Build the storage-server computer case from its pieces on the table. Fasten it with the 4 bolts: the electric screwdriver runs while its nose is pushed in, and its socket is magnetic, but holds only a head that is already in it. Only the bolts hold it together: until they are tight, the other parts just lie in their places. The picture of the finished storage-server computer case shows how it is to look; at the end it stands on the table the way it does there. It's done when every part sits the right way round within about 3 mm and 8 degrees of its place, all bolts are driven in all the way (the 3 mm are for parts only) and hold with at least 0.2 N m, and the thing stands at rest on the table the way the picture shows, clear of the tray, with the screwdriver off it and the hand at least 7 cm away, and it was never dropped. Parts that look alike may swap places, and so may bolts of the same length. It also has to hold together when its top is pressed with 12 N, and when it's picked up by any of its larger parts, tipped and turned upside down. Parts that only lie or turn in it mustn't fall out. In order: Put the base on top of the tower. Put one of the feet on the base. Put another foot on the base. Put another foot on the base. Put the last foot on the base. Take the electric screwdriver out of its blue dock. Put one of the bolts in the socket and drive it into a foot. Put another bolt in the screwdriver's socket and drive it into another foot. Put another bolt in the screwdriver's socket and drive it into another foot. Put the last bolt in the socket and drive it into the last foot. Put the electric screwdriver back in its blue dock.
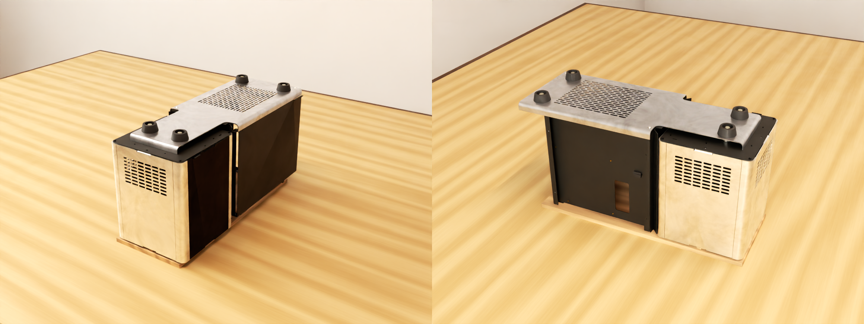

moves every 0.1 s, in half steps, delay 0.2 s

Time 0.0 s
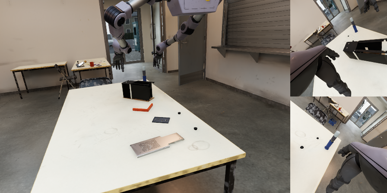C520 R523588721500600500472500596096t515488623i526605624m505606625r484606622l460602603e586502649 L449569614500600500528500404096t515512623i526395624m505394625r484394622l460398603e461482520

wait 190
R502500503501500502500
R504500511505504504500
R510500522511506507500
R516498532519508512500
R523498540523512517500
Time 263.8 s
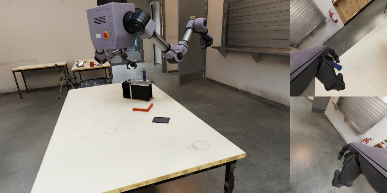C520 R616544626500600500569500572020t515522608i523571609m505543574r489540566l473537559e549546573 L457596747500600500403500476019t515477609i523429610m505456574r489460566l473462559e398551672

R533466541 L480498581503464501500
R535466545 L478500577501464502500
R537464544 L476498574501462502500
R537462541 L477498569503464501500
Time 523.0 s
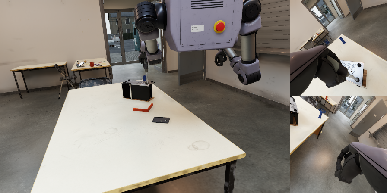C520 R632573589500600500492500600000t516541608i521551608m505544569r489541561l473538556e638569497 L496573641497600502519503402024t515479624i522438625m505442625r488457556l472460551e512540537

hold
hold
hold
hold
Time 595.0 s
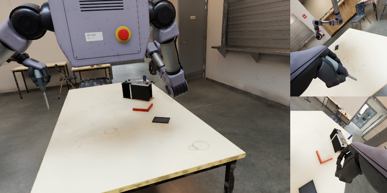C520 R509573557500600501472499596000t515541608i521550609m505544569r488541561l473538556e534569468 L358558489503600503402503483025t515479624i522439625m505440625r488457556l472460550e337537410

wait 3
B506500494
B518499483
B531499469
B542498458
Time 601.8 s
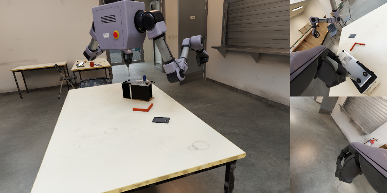C520 R600573601500600501562499579000t515541608i521550609m505544569r488541561l473538556e543569529 L455567685504600499429503570025t515479624i522439625m505440625r488457556l472460551e380540652

hold
hold
hold
hold
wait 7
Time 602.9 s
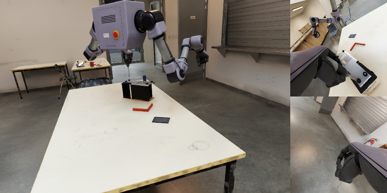C520 R600573601500600501562499579000t515541608i521550609m505544569r488541561l473538556e543569529 L455567685504600499429503570025t515479624i522439625m505440625r488457556l472460551e380540652

hold
hold
hold
hold
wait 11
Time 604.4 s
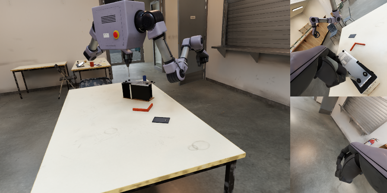C520 R600573601500600501562499579000t515541608i521550609m505544569r488541561l473538556e543569529 L455567685504600499429503570025t515479624i522439625m505440625r488457556l472460551e380540652

hold
hold
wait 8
L498502501
L498506501
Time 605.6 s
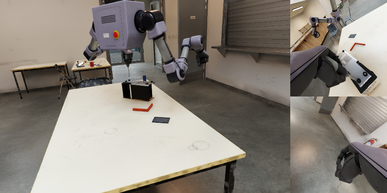C520 R600573601500600501562499579000t515541608i521550609m505544569r488541561l473538556e543569529 L455567685504600499429503570025t515479624i522439625m505440625r488457556l472460550e380540652

L497508499
L499510498
L500510500
L501508502
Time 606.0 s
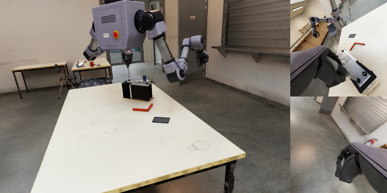C520 R600573601500600501562499579000t515541608i521550609m505544569r488541561l473538556e543569529 L454569685504600499429503570025t515479624i522439625m505440625r488457556l472460551e380540652

hold
L500500500
hold
hold
hold
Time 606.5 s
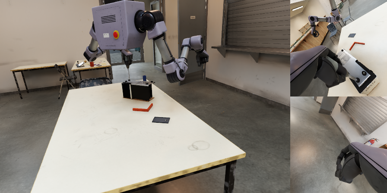C520 R600573601500600501562499579000t515541608i521550609m505544569r488541561l473538556e543569529 L454571685504600499429503570025t515479624i522439625m505440625r488457556l472460551e380541651

hold
hold
hold
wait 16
Lm500519490
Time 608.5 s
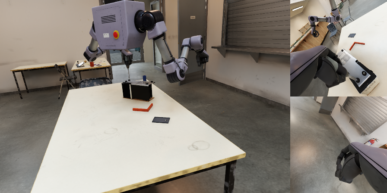C520 R600573601500600501562499579000t515541608i521550609m505544569r488541561l473538556e543569529 L455571685504600499429503570025t515479624i522439625m505440625r488457556l472460551e380541651

hold
hold
hold
hold
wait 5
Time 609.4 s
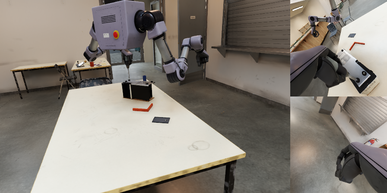C520 R600573601500600501562499579000t515541608i521550609m505544569r488541561l473538556e543569529 L455571685504600499429503570025t515479624i522439625m505440625r488457556l472460550e380541651

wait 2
Lt504459484
L497498499
L499500498
hold
L501502502
L501504502
L501504502
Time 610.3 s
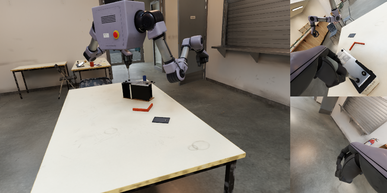C520 R600573601500600501562499579000t515541608i521550609m505544569r488541561l473538556e543569529 L454571684504600500429503570025t515479624i522439625m505440625r488457556l472460550e380541651

L500498500
hold
hold
hold
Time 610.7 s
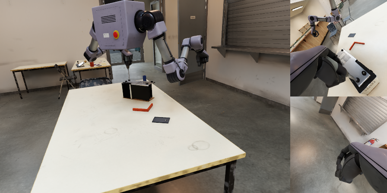C520 R600573601500600501562499579000t515541608i521550609m505544569r488541561l473538556e543569529 L454572685504600499429503570025t515479624i522439625m505440625r488457556l472460551e381542651

hold
hold
hold
hold
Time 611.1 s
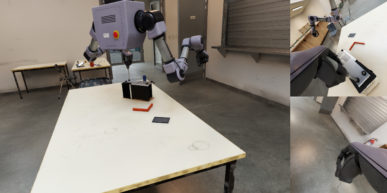C520 R600573601500600501562499579000t515541608i521550609m505544569r488541561l473538556e543569529 L454572685504600499429503570025t515479624i522439625m505440625r488457556l472460550e380542651

hold
hold
hold
hold
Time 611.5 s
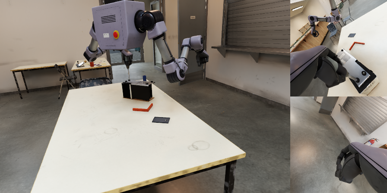C520 R600573601500600501562499579000t515541608i521550609m505544569r488541561l473538556e543569529 L454572685504600499429503570025t515479624i522439625m505440625r488457556l472460551e380542651

hold
hold
hold
hold
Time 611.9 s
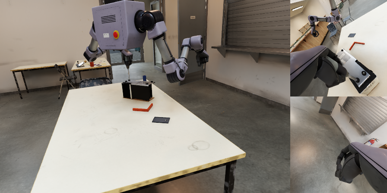C520 R600573601500600501562499579000t515541608i521550609m505544569r488541561l473538556e543569529 L454572685504600499429503570025t515479624i522439625m505440625r488457556l472460550e380542651

hold
hold
hold
hold
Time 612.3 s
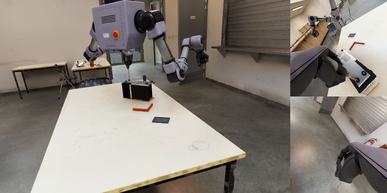C520 R600573601500600501562499579000t515541608i521550609m505544569r488541561l473538556e543569529 L454572685504600499429503570025t515479624i522439625m505440625r488457556l472460550e380542651

hold
hold
hold
hold
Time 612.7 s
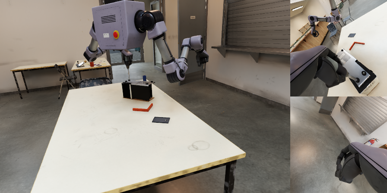C520 R600573601500600501562499579000t515541608i521550609m505544569r488541561l473538556e543569529 L454572685504600499429503570025t515479624i522439625m505440625r488457556l472460550e380542651

hold
hold
hold
hold
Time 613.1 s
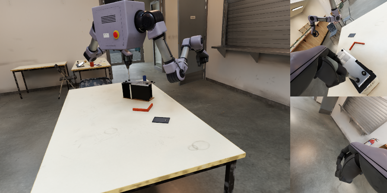C520 R600573601500600501562499579000t515541608i521550609m505544569r488541561l473538556e543569529 L454572685504600499429503570025t515479624i522439625m505440625r488457556l472460550e380542651

hold
hold
Lt505459484
hold
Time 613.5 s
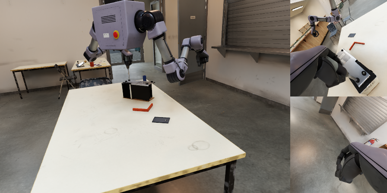C520 R600573601500600501562499579000t515541608i521550609m505544569r488541561l473538556e543569529 L454572685504600499429503570025t515479624i522439625m505440625r488457556l472460550e380542651

hold
hold
hold
hold
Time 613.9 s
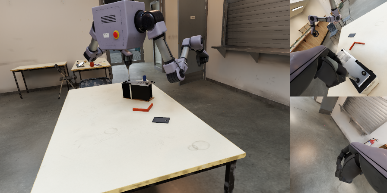C520 R600573601500600501562499579000t515541608i521550609m505544569r488541561l473538556e543569529 L454572685504600500429503570025t515479624i522439625m505440625r488457556l472460550e380542651

hold
hold
L500498500
L502496499
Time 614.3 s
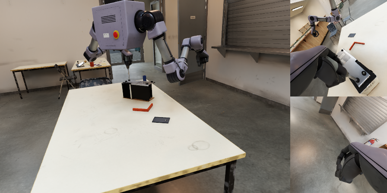C520 R600573601500600501562499579000t515541608i521550609m505544569r488541561l473538556e543569529 L454572685504600500429503570025t515479624i522439625m505440625r488457556l472460550e380542651

L502498499
L502502499
L503504501
hold
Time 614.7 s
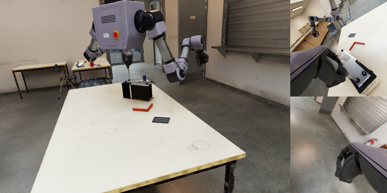C520 R600573601500600501562499579000t515541608i521550609m505544569r488541561l473538556e543569529 L455571684504600500429503570025t515479624i522439625m505440625r488457556l472460551e381542651

L501500502
L501498502
L499500503499500503500
L499502503
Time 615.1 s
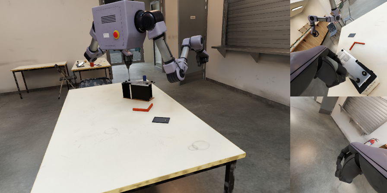C520 R600573601500600501562499579000t515541608i521550609m505544569r488541561l473538556e543569529 L455572685504600499429503570025t515479624i522439625m505440625r488457556l472460551e381542651

hold
hold
L497498499m500519489
L499496498
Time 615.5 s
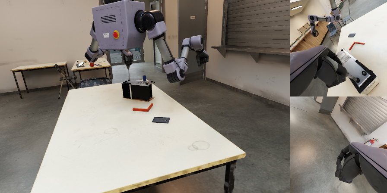C520 R600573601500600501562499579000t515541608i521550609m505544569r488541561l473538556e543569529 L455572685503600499429503570025t515479624i522439625m505440625r488457556l472460551e382543651

L499498498
L502502499
L502504499
hold
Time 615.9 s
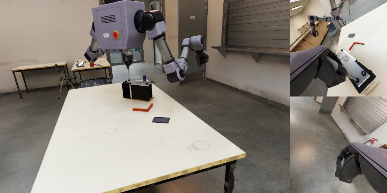C520 R600573601500600501562499579000t515541608i521550609m505544569r488541561l473538556e543569529 L455571685503600499429503570025t515479624i522439625m505440625r488457556l472460551e382543651

L503496501
hold
L502498503
L501502502
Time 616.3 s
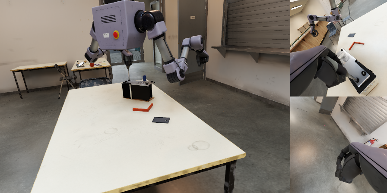C520 R600573601500600501562499579000t515541608i521550609m505544569r488541561l473538556e543569529 L455572684503600499429503570025t515479624i522439625m505440625r488457556l472460551e383544650

L499502503
L498502501
L498498501
L498496501
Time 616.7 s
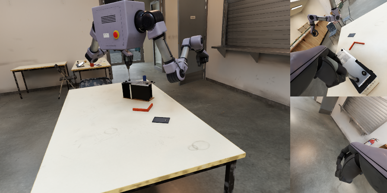C520 R600573601500600501562499579000t515541608i521550609m505544569r488541561l473538556e543569529 L455572685503600499429503570025t515479624i522439625m505440625r488457556l472460551e383544650

L498498501
L497502499
L499504498
hold
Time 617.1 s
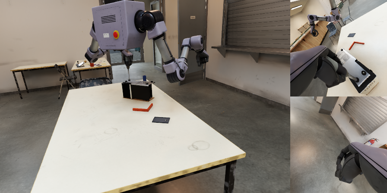C520 R600573601500600501562499579000t515541608i521550609m505544569r488541561l473538556e543569529 L455572685503600499429503570025t515479624i522439625m505440625r488457556l472460550e383544650

L502498499
L502494499
L502498499
L501502502
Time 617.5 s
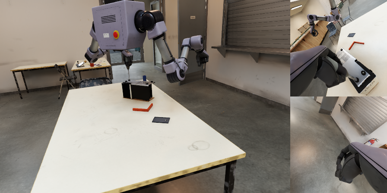C520 R600573601500600501562499579000t515541608i521550609m505544569r488541561l473538556e543569529 L455573685503600499429503570025t515479624i522439625m505440625r488457556l472460551e383544650

L501504502
hold
L500500500
hold
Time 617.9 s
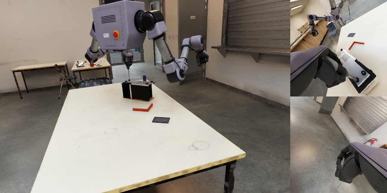C520 R600573601500600501562499579000t515541608i521550609m505544569r488541561l473538556e543569529 L455573685503600499429502570025t515479624i522439625m505440625r488457556l472460551e383544650

hold
hold
hold
hold
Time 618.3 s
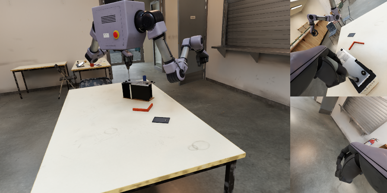C520 R600573601500600501562499579000t515541608i521550609m505544569r488541561l473538556e543569529 L455573685503600499429502570025t515479624i522439625m505440625r488457556l472460551e383544650

hold
hold
hold
Lm500519490
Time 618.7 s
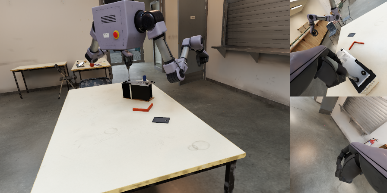C520 R600573601500600501562499579000t515541608i521550609m505544569r488541561l473538556e543569529 L455573685503600499429502570025t515479624i522439625m505440625r488457556l472460551e383544650

hold
hold
hold
hold
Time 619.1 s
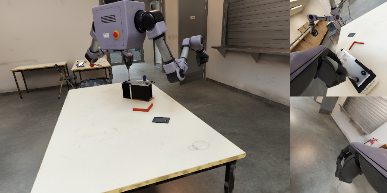C520 R600573601500600501562499579000t515541608i521550609m505544569r488541561l473538556e543569529 L455573685503600499429502570025t515479624i522439625m505440625r488457556l472460550e383544650

hold
hold
hold
hold
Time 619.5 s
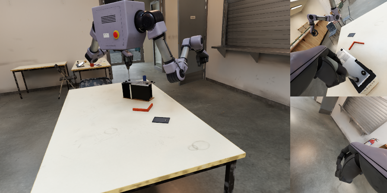C520 R600573601500600501562499579000t515541608i521550609m505544569r488541561l473538556e543569529 L455573685503600499429502570025t515479624i522439625m505440625r488457556l472460551e383544650

hold
hold
hold
hold
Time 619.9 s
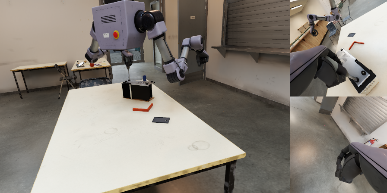C520 R600573601500600501562499579000t515541608i521550609m505544569r488541561l473538556e543569529 L455573685503600499429502570025t515479624i522439625m505440625r488457556l472460550e383544650

hold
hold
hold
hold
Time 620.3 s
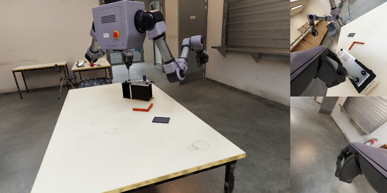C520 R600573601500600501562499579000t515541608i521550609m505544569r488541561l473538556e543569529 L455573685503600499429502570025t515479624i522439625m505440625r488457556l472460551e383544650

hold
hold
hold
hold
